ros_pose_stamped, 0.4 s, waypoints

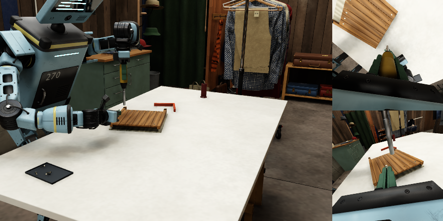R 505 -48 871, -3 99 -16, 100 3 0, 2. L 525 -24 1045, 0 0 -100, 65 -76 0, 34. Base. Camera 1361 -1259 1328, -43 86 -29, 89 45 2
right_pose: {position: {x: 0.5055, y: -0.0482, z: 0.8711}, orientation: {x: -0.531, y: -0.545, z: -0.453, w: 0.464}}
right_gripper: {position: 0.0017}
left_pose: {position: {x: 0.5253, y: -0.0236, z: 1.0446}, orientation: {x: 0.937, y: 0.348, z: 0.001, w: 0.001}}
left_gripper: {position: 0.0341}
base: {forward: 0.0000, left: 0.0000, turn_left: 0.000}

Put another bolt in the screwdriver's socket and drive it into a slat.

right_pose: {position: {x: 0.5056, y: -0.0485, z: 0.8707}, orientation: {x: -0.531, y: -0.546, z: -0.453, w: 0.464}}
right_gripper: {position: 0.0000}
left_pose: {position: {x: 0.5088, y: -0.0378, z: 1.0422}, orientation: {x: 0.938, y: 0.347, z: 0.001, w: 0.002}}
left_gripper: {position: 0.0245}
base: {forward: 0.0003, left: 0.0002, turn_left: -0.001}
